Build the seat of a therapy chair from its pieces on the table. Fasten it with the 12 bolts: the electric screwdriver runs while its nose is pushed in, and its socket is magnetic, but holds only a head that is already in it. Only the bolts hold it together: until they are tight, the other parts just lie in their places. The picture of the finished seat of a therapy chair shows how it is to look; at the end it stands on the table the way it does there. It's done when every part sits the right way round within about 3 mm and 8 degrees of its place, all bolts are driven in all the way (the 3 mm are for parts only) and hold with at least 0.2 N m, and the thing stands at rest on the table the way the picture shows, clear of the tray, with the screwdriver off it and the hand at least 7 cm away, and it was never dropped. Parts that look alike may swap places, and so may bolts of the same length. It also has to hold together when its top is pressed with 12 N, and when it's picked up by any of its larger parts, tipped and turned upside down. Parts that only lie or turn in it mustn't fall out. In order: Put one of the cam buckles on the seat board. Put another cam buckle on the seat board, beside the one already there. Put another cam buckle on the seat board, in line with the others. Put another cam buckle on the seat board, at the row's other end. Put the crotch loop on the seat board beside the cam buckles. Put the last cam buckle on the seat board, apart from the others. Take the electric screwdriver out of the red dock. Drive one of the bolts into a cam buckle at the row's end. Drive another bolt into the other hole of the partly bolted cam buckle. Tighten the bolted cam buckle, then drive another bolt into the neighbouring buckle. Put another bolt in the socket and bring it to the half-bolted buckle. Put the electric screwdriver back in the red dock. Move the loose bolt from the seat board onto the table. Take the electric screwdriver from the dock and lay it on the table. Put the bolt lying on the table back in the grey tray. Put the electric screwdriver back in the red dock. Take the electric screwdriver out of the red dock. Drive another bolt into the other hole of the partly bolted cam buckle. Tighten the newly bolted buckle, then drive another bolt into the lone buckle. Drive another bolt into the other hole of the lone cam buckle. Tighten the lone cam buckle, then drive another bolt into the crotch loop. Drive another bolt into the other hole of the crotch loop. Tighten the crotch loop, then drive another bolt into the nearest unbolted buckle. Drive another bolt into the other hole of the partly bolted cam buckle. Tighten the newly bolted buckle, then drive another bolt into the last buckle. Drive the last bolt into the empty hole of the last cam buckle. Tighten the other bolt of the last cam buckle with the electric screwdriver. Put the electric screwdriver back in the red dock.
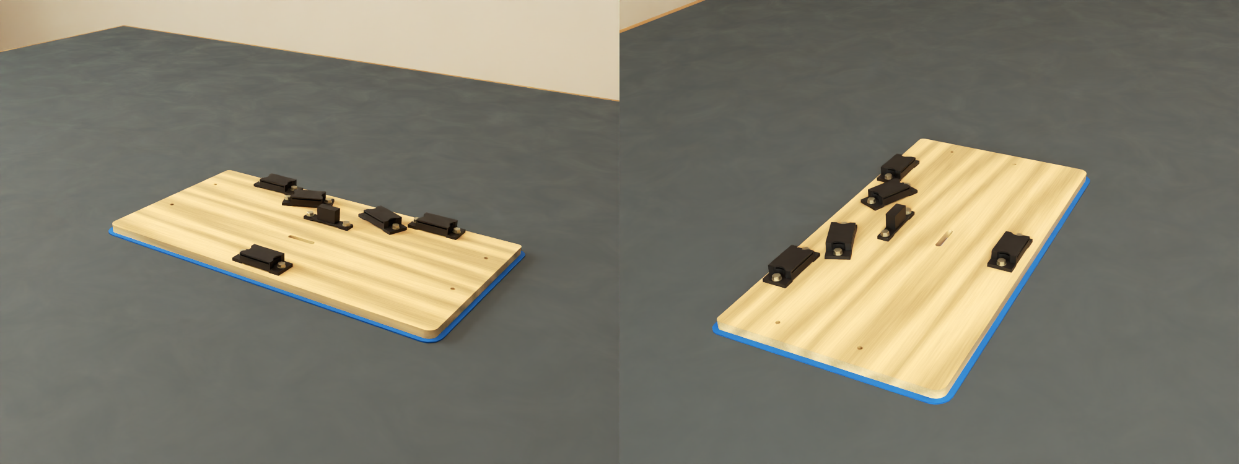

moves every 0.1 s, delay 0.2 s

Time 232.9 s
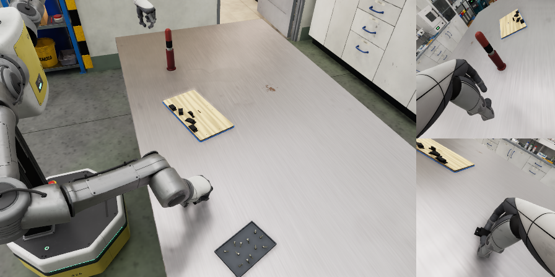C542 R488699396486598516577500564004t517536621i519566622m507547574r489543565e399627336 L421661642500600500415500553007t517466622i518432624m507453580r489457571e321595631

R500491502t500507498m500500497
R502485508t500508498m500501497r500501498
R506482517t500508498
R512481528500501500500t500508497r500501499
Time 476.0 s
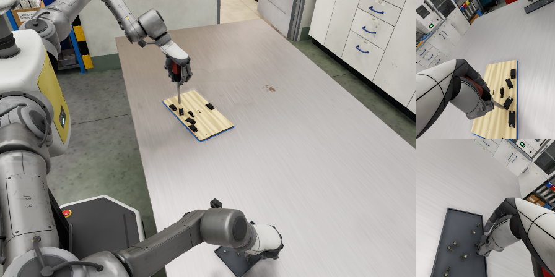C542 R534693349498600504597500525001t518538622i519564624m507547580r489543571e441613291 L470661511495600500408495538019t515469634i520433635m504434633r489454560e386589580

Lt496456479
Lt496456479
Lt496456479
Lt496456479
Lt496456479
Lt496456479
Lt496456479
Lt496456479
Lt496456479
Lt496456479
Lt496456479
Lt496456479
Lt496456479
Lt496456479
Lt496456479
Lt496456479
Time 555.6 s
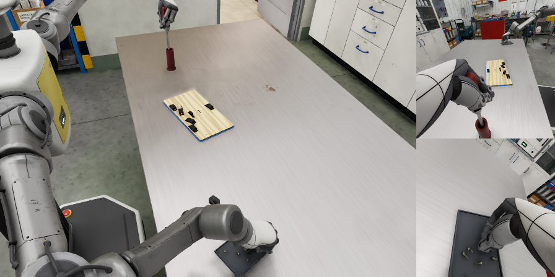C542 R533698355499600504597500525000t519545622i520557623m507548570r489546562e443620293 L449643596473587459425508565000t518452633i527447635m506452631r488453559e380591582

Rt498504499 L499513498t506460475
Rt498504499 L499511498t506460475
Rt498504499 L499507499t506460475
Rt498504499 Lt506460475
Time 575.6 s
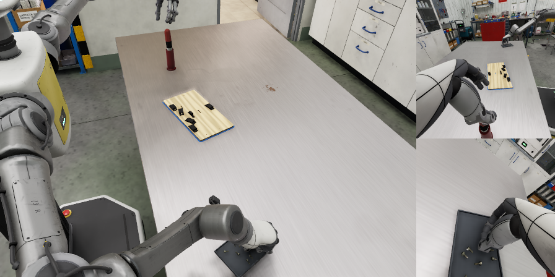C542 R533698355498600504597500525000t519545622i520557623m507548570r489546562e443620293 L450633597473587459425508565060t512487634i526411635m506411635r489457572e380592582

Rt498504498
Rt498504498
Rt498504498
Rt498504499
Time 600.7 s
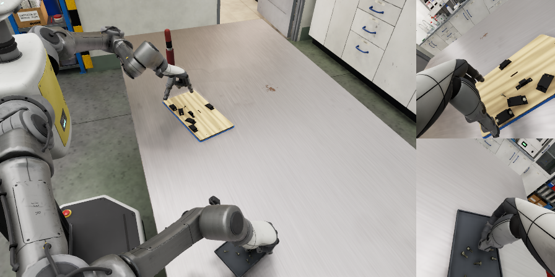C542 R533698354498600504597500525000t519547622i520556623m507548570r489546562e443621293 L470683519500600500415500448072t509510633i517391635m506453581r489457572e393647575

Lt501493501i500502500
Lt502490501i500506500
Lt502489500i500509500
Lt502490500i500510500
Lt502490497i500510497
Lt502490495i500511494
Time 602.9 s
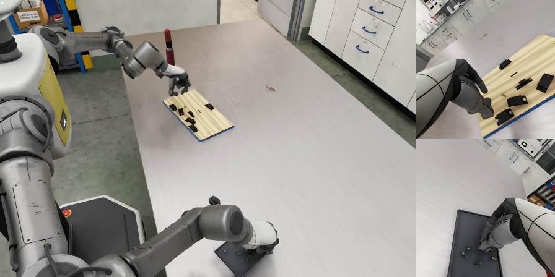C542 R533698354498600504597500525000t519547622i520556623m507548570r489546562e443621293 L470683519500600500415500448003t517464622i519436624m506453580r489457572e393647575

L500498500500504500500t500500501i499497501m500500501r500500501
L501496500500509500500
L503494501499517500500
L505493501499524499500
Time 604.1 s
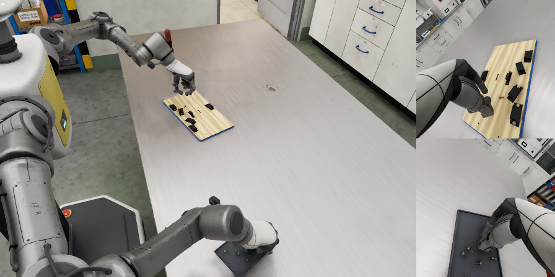C542 R533698354498600504597500525000t519547622i520556623m507548570r489546562e443621293 L475685520499600499404499529000t518461622i519437624m507453580r489457571e381633582

L502505501499508500500
Rt500504498 L500501501
hold
hold
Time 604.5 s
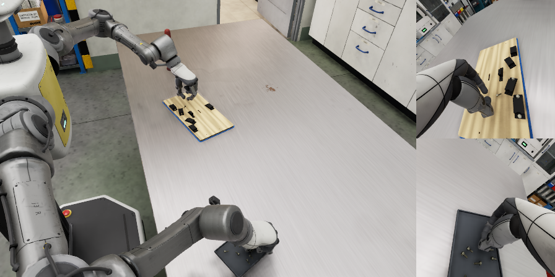C542 R533698354498600504597500525000t519547622i520556623m507548570r489546562e443621293 L477689521498600497412499547000t518461622i519437624m507453580r489457571e382632582

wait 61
L498501498
L497504495
L496507491
L495510487
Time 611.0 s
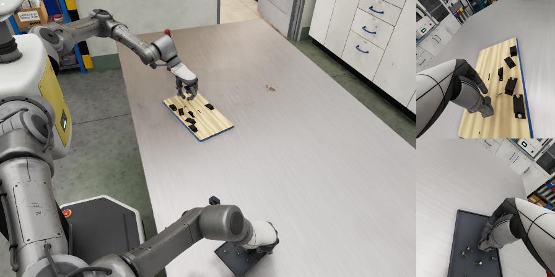C542 R533698354498600504597500525000t519547622i520556623m507548570r489546562e443621293 L477690520498600497412500547000t518461622i519437624m507453580r489457571e382633582

L495510488
L497509493
L498508497
L498507499
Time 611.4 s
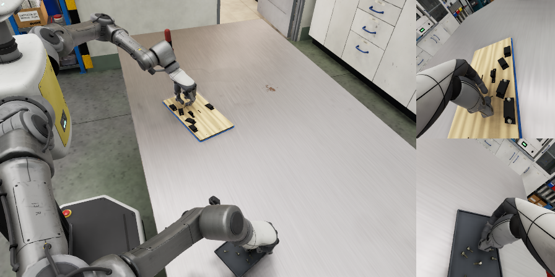C542 R533698354498600504597500525000t519546622i520556623m507548570r489546562e443621293 L475694516498600497412499547000t518461622i519437624m507453580r489457571e383637581

L499504500
hold
Ri501496499
hold
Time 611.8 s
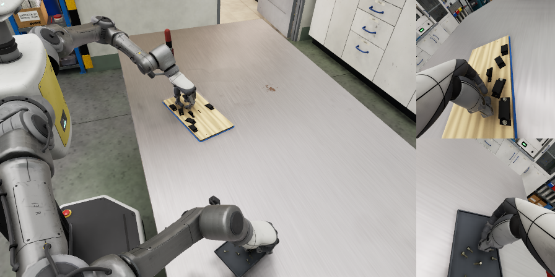C542 R533698355499600504597500525000t519546622i520555623m507549570r489546562e443621293 L475696515498600497412500547000t518461622i519437623m507453580r489457571e383639580

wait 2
R499497500
R499500500t500505499
Rt500505499 Li500500501
R499500501 Lt500497500i500502501
Lt501495500i500504501
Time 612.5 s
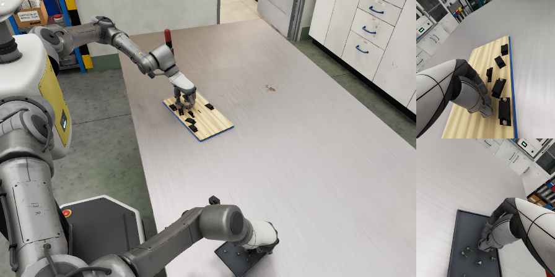C542 R533698354498600504597500525000t519546622i520555623m507548570r489546562e443621293 L475696515498600497412500547000t518461622i519437623m507453580r489457571e383639580

Lt501495500i501505500
Lt501495500i501505500
Rm500499501r500499501 Lt500499500i500501500
Lt500496498i500504498m500500498r500500498
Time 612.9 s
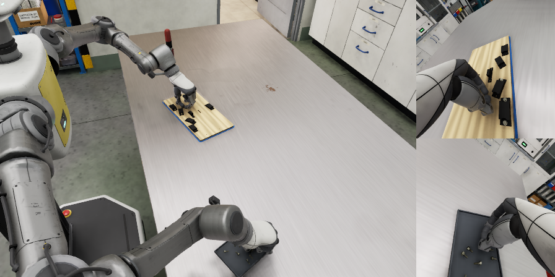C542 R533698355499600504597500525000t519546622i520555623m507548570r489546562e443621293 L475696515498600497412500547000t518457622i519441624m507453580r489457571e383639580

L499500500t501495498i501505498m500500496r500500497
L500499500r500500497
L500496500m500500497r500500497
L499492500m500500497r500500497
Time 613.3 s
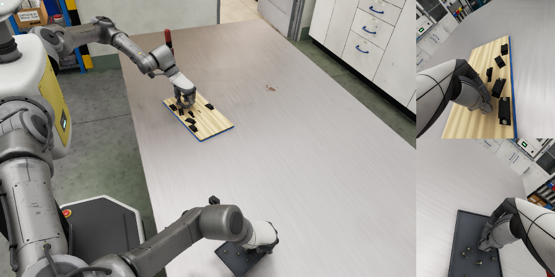C542 R533698355498600504597500525000t519546622i520555623m507548571r489545563e443621293 L475696515498600497412499547000t519455622i520444623m507453577r489457569e383639580

R499497500 L499488501t500496499m500500497r500500497
L499484501m500500497r500500497
R499500500t500503499i500497499m500500501r500500501 L499484501t500495498m500500497r500499497
R499501500m500500502r500500502 L500487501m500500497
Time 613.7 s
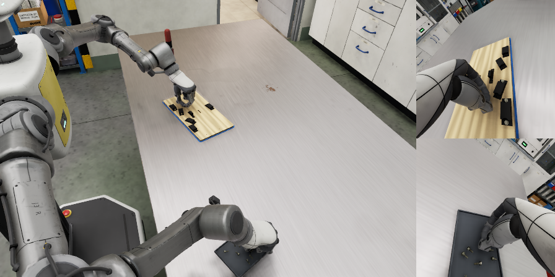C542 R533697355498600504597501525000t519547622i520556624m507548571r489545563e443621293 L475693515498600497412500547000t519454622i520445623m507453574r489457566e383636581

Rm500500503r500499502 L499491500i500504498m500499498r500499498
Rr500499502 Lm500499498r500499499
Lr500499499
hold
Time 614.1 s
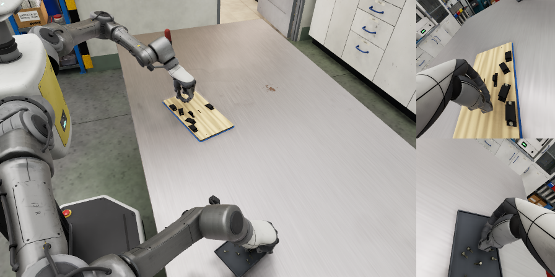C542 R533697355499600504597500525000t519547622i520555624m507547573r489545565e443621293 L475688515498600497412500547000t519454622i520445623m507452570r489455563e383633582

Rm499500501
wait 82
L500499500
L503497496500501500500
L507494489500503500500
Rr500500501 L514490479500505500500e526500492
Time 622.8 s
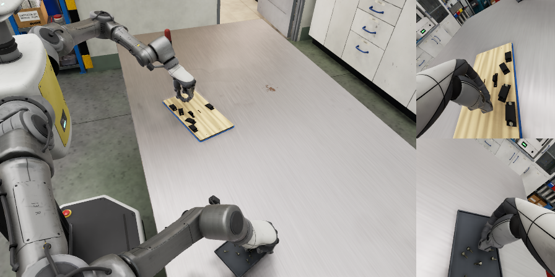C542 R533697355499600504597500525000t519547622i520555624m507547574r489544566e443621293 L475688515498600497412500547000t519454622i520444623m507452569r489455562e384634581

L521487469500506500500
L526485462500507499500
L526486458500508499500
L525490456500509500500
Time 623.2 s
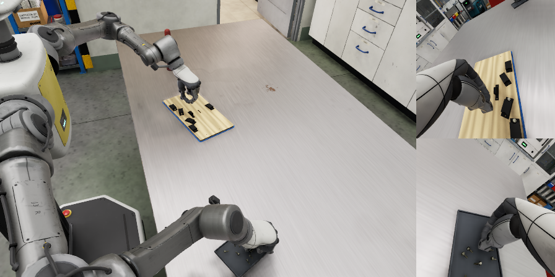C542 R533697355499600504597500525000t519547622i520555624m507547574r489544566e443621293 L483684505498600497416499554000t519454622i520445623m507452569r489455562e399634576

L524494455500510500500
L522498454500510499500
L519503453500509499500e538505469
Rr500500499 L517508451499510499500
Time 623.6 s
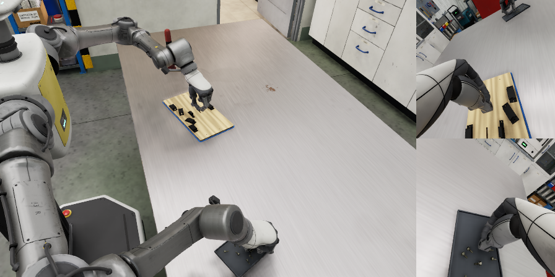C542 R533697355499600504597500525000t519546622i520555623m507547574r489544567e443621293 L494680485497600498424499566000t519454622i520445623m507452569r489455562e418636565

L517514452499510499500
L518520454500509499500
L518523457500508499500
L515523465499507499500
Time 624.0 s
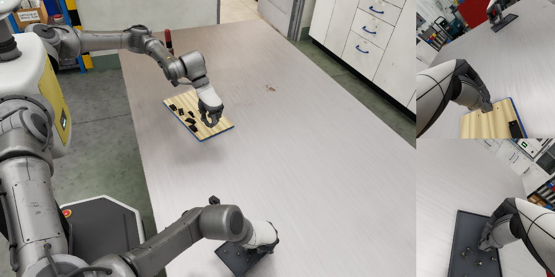C542 R533697355499600504597500525000t519546622i520555623m507547574r489544566e443620293 L503685464497600498435499576000t519454622i520445623m507452569r489455562e433640549

L511521475499505499500
Rt500504499 L507516486499503499500
Rm500500499 L502512495
L500508500
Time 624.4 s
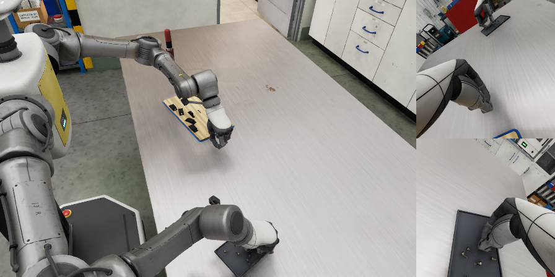C542 R533697355499600504597500525000t519546622i520555623m507547574r489544566e443620293 L509695450496600498443499582000t519454622i520445623m507452569r489455562e440644537

L500505501
Rt500503499m500500501 L499502501
Rr500500501
L499500501
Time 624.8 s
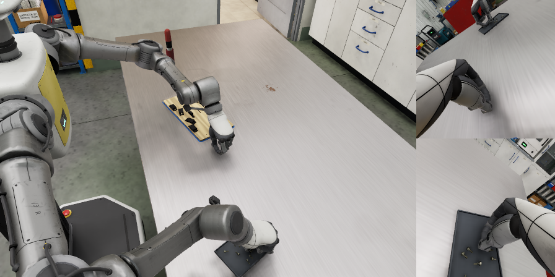C542 R533697355499600504597500525000t519547622i520555624m507547573r489544566e443620293 L510698449497600498443500582000t519454622i520445623m507452569r489455562e439646537

Rm500500501
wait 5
Lt500497499i500503499m500500501
Lt500502500i500498500m500501505r500501504
Lt499508500i499492500r500502507
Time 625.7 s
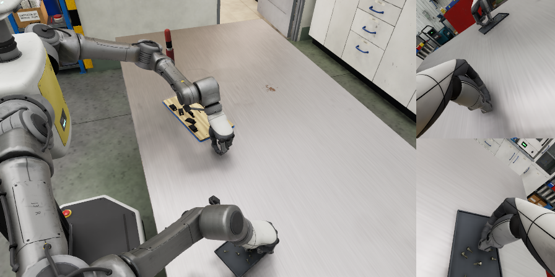C542 R533697355499600504597500525000t519547622i520555624m507547575r489544567e443620293 L510698449497600498443500582000t519454622i520445623m507452569r489455562e439646537

Lt499509501i499491501m500501508r500503508
Li499491501m500500506r500501506
Li499493501m500500505
Lt500503500i499494501
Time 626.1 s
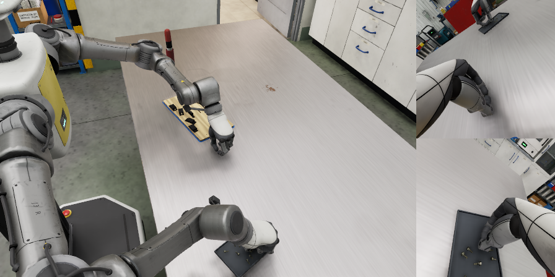C542 R533697355499600504597500525000t519547622i520555624m507547575r489544567e443620293 L510698450497600498443500582000t518462622i519437623m507454578r489457570e439646537

hold
hold
Lt500499500
L499498500t500496499i500502499m500500499r500500498
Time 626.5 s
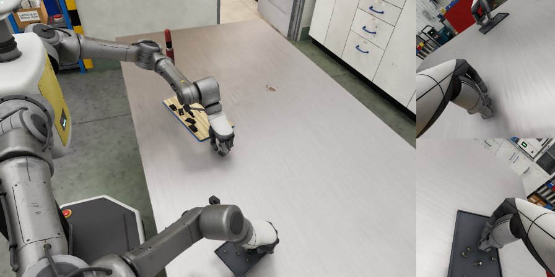C542 R533697355499600504597500525000t519547622i520555624m507547575r489544567e443620293 L510698450497600498443500582005t517464622i519434623m507453580r489457571e439646537

L499494500t500494499i500504499m500500496r500500497
L502489503r500500497
L507486508t500497499m500500496r500500497
L510487510t499504501i499498502m500500502r500500503
Rm500500499 L509489509r500500503
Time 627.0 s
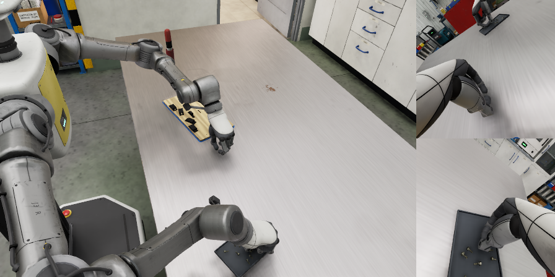C542 R533697355499600505597500525000t519547622i520555624m507547575r489544567e443620293 L511695450497600498443500582000t518459621i519437622m507453576r489457569e440644537

L506492507m500499504
L503496504m500500502
Rr500500499 Lm500500502
hold
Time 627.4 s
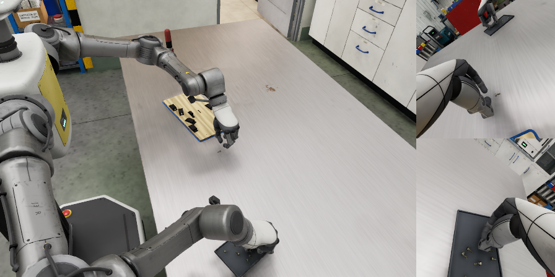C542 R533697355499600504597500525000t519546622i520555624m507547574r489544567e443620293 L514692454497600498443500582003t517463622i518435624m507453579r489457571e441641538

hold
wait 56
L499495500
L498489500
L499485500
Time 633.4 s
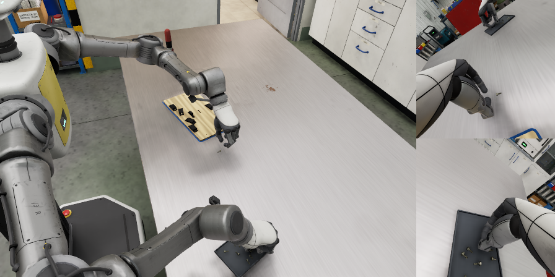C542 R533697355499600504597500525000t519546622i520555624m507547574r489544566e443620293 L515691454497600498443500582003t517463622i518435624m507453580r489457571e441641538

L500484500
L500489500
L499495501
hold
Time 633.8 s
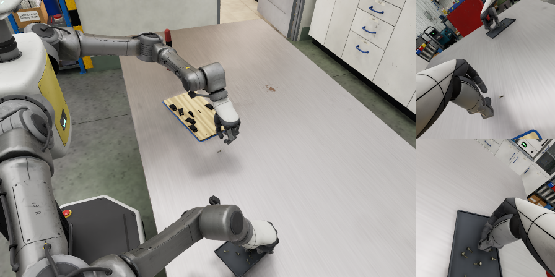C542 R533697355499600504597500525000t519546622i520555624m507547574r489544566e443620293 L515685453497600498443500582003t517463622i518435624m507453580r489457571e442638538

hold
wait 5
Lt499503502i500497503m500500503
Lt497513509i499484510m499499516
Lt494529513i501468512m498481541
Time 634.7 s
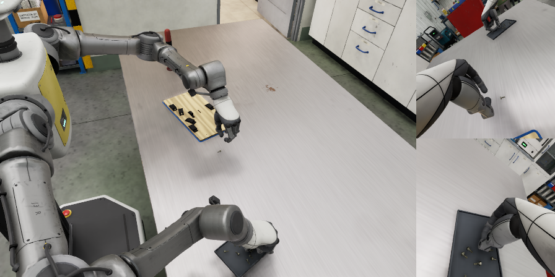C542 R533697355499600504597500525000t519546622i520555624m507547574r489544566e443620293 L515685454497600498443500582004t517464623i518434625m507453581r489457571e442638538

Lt493539509i505461507m496447550
Li506474502m498438537
Lt497518498i506486498m502454514
Lt499509498i504495499
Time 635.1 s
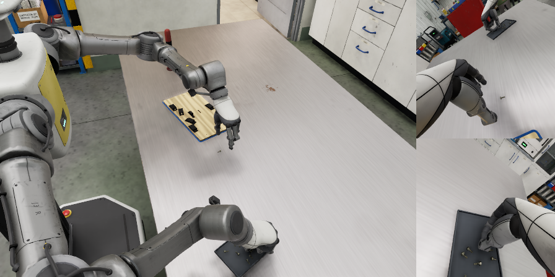C542 R533697355499600504597500525000t519546622i520555624m507547574r489544566e443620293 L515685454497600498443500582084t510501635i522393636m504409635r489457571e442638538

Lm503493499
hold
Li500497499
Lm500499500
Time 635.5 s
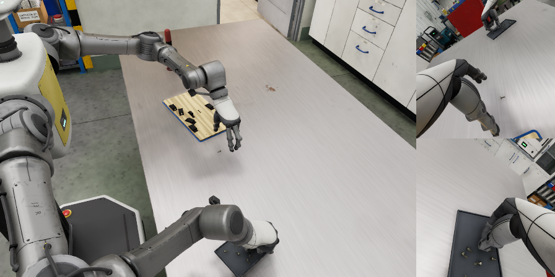C542 R533697355499600504597500525000t519546622i520555624m507547574r489544566e443620293 L515685454497600498443500582104t509509633i526390636m507388635r489457571e442638538

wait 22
Lt500498501
L498497505t501494501i500502500m500504500
L495494511t501491501i500506500m500507500e497494509
L492489521t502490500i500508500m500510500
L489482532500501500500t501493500i500507499m500511500
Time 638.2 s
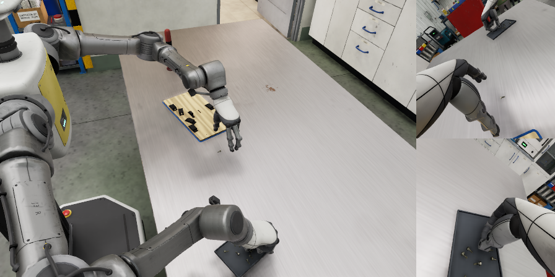C542 R533697355499600505597500525000t519546622i520555624m507547574r489544566e443620293 L514684455497600498443500582100t509507634i525392636m507389635r489457571e441636541

L486478540i500507499m500511500
L484477543500501500500t500498498i500508499m500511500
L484477544500501500500t501495500i501509500m500511500
L485479544501501500500t501492500i501510500m500511500
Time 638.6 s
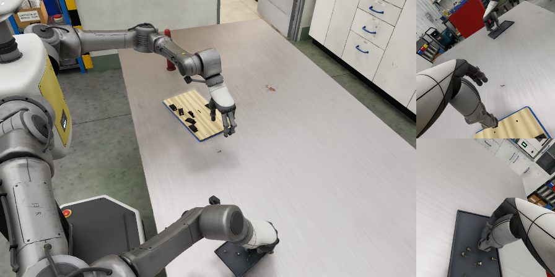C542 R533697355499600504597500525000t519546622i520555624m507547574r489544566e443621293 L509677469498600498444500583079t511498634i525402635m507403635r489457571e432631553

L487480545t502490500i500506500m500505500
L490479546500502501500t502490500i500505500m500505500
L492480546500502501500t500501500i500501500m500501500e480483518
L495480546t500497500i500505500m500505499r500500499
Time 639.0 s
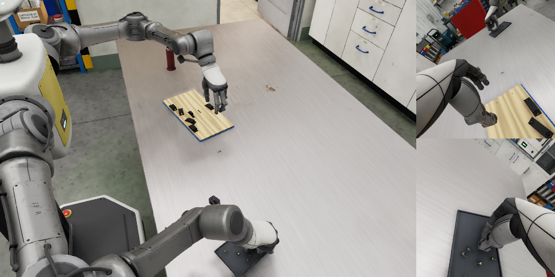C542 R533697355499600505597500525000t519546622i520555624m507547574r489544566e443621293 L504668489499600499445500583059t512489634i526412635m507414635r489457571e422625565

Rm500500501r500500501 L495481547500501500500t500495500i500506500m500505499r500500497
L493482548t500493500
L491482548t500494500i500504500r500500497
L490484548501501501500t500499500i500498500m500497501r500500503
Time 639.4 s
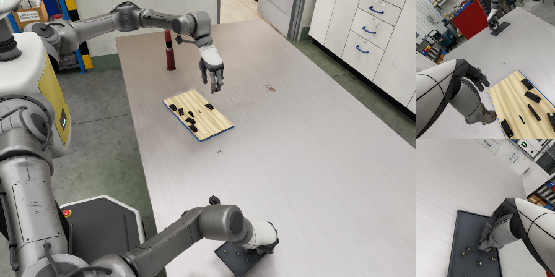C542 R533697355499600505597500525000t519546622i520555624m507547574r489544566e443620293 L501660509499600499447501585049t513484634i526418635m507419634r489457569e412619572

L488484549t500501500
L486484548500501500500e481488510
L484485546500501500500
L482485545501501500500
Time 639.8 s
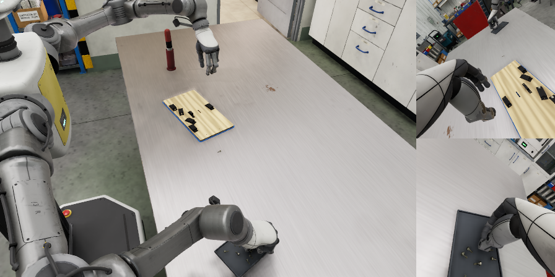C542 R533697355499600504597500525000t519546622i520555624m507547575r489544567e443620293 L497653530499600499447500585048t513482634i526417635m507417635r489457571e403614577

L481486545501501500500
L480486546
L477488545500501501500
L475488543e482490505
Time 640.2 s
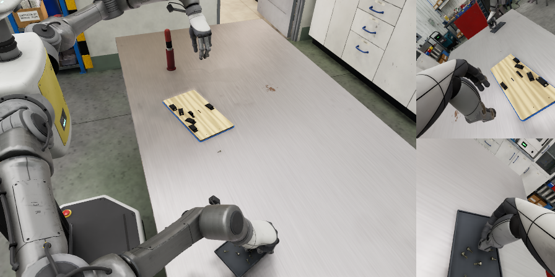C542 R533697355499600504597500525000t519546622i520555624m507547575r489544567e443620293 L489646550500600500449500586049t513482634i526417635m507417635r489457572e393611581

L473489542501501500500
L472489542501502500500
L473490543
L473491544
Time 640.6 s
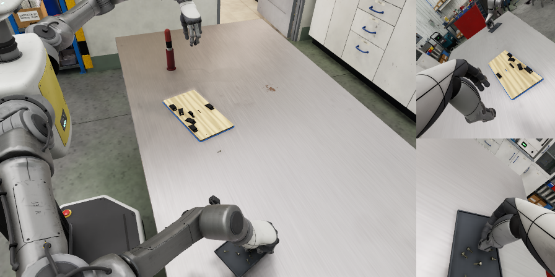C542 R533697355499600504597500525000t519546622i520555624m507547575r489544567e443621293 L478642569500600500450500587049t513482634i526417635m507417635r489457572e383607583

L475491545500501501500
L477491546501501501500e500493499
L480492545501501501500
L482492543501501500500
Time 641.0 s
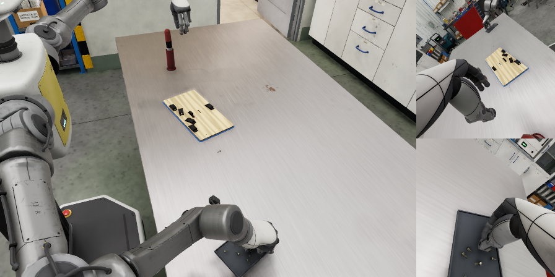C542 R533697355499600504597500525000t519546622i520555624m507547575r489544567e443621293 L467638589500600500452501588049t513482634i526417635m507417635r489457572e379604584

L486495535501501500500
L490497524
L494498513
hold
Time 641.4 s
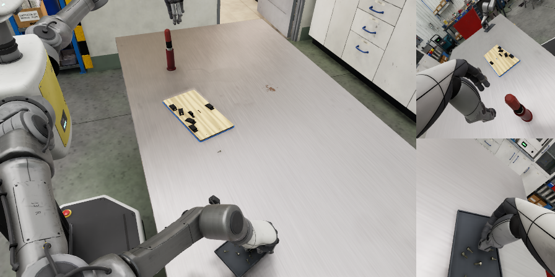C542 R533697355499600504597500525000t519546622i520555624m507547575r489544567e443621292 L460635606501600500453501588049t513482634i526417635m507417635r489457572e382603583

hold
L500500499
hold
hold
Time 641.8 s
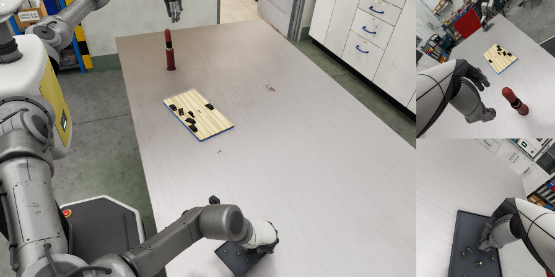C542 R533697355499600504597500525000t519546622i520555624m507547575r489544567e443621292 L459635608501600500453500588049t513482634i526417635m507417635r489457572e382603583

hold
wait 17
L498500499500499500500
L496502496501496499500
L492506492502490499500
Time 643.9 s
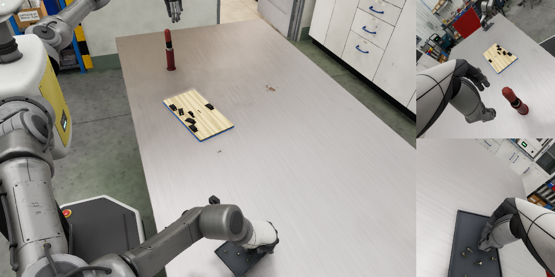C542 R533697355499600504597500525000t519546622i520555624m507547575r489544567e443621292 L459635608500600501453499588049t513482634i526417635m507417635r489457572e382603583

L486511486503483498500
L484516482504480497500e441486502
L485521483503482496500
L489526487502486497500
